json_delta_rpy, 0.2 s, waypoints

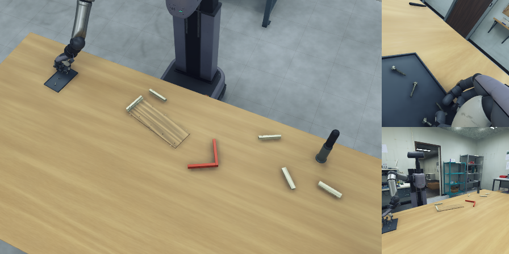R 571 -431 3, 29 7 -96, 22 -98 0, 5, tips 14 27 90, 15 52 91, 5 37 62, -8 34 56. Base. Camera 1472 723 1552, -48 -23 -85, -42 91 -1

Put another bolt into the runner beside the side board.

{"arm": {"position": {"x": 0.3, "y": 0.7, "z": -3.1}, "rotation": {"roll": 0.5, "pitch": -0.2, "yaw": 0.0}, "thumb": {"thumb_x": 0.0, "thumb_y": -0.2, "thumb_z": 0.0}, "index": {"index_x": 0.5, "index_y": -0.6, "index_z": 0.5}, "middle": {"middle_x": -0.1, "middle_y": 0.0, "middle_z": -0.1}, "ring": {"ring_x": 0.0, "ring_y": 0.0, "ring_z": 0.1}}, "base": {"forward": 0.0, "left": 0.1, "turn_left": 0.0}}
